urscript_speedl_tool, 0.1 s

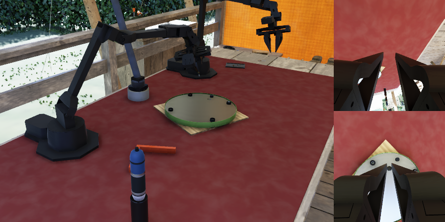R 136 433 1323, 31 90 30, 94 -25 -24, 8. L 499 382 1478, 0 91 -41, 82 -23 -52, 22. Camera 589, 0 43 90, 100 0 0

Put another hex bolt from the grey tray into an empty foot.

speedl(in_tool([0.004, -0.057, 0.053, 0.60, 0.01, -0.17]), a=5) # right
rq_move(242) # right
speedl(in_tool([0.143, -0.024, -0.019, -0.05, 0.18, -0.68]), a=5) # left
rq_move(172) # left
